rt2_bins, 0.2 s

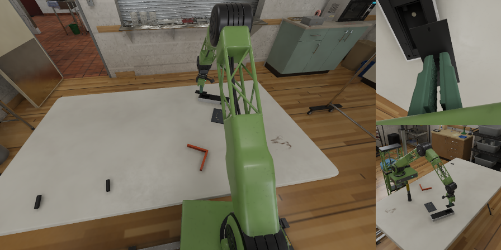R 974 124 80, 1 1 -100, -97 23 0, 7. Base. Head 2 48. Camera 19 197 747, 67 2 -74, 3 -100 0

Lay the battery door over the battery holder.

0 129 126 118 128 128 128 255 128 128 128 128 128
